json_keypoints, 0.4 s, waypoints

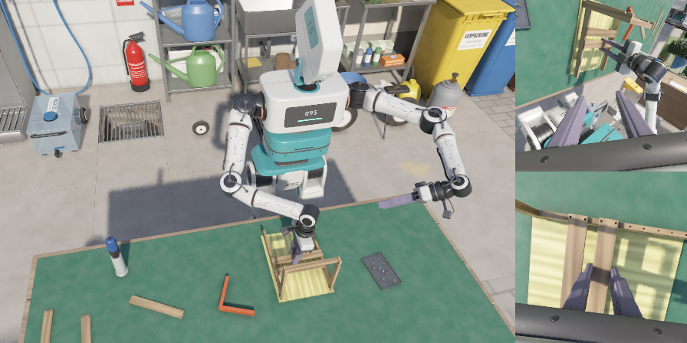R 494 -132 57, 0 -11 -99, -100 3 0, 30. L 501 180 306, -31 -77 -55, 38 -63 67, 52. Base. Camera 1283 -536 1395, -68 20 -71, 24 97 4
{"right": {"points": [494.7, -119.0, 175.9, 519.1, -133.1, 56.7, 469.6, -131.6, 56.6]}, "left": {"points": [539.2, 272.6, 372.5, 515.3, 157.0, 330.5, 487.6, 202.9, 282.1]}, "base": [0.0, 0.0, 0.000]}

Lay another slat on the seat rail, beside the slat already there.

{"right": {"points": [495.0, -118.5, 172.2, 517.2, -132.4, 53.0, 472.0, -131.1, 53.0]}}
